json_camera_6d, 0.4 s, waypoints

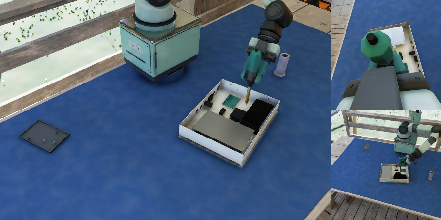R 282 -108 1071, -40 91 2, -82 -37 43, 38. Camera 830, 0 -74 -68
{"arm": {"position": [0.282, -0.108, 1.071], "rotation": [-0.399, -0.158, -0.903, -0.823, -0.373, 0.429], "gripper": 0.038}}

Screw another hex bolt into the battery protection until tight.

{"arm": {"position": [0.289, -0.087, 1.103], "rotation": [-0.365, -0.175, -0.914, -0.838, -0.367, 0.405], "gripper": 0.028}}
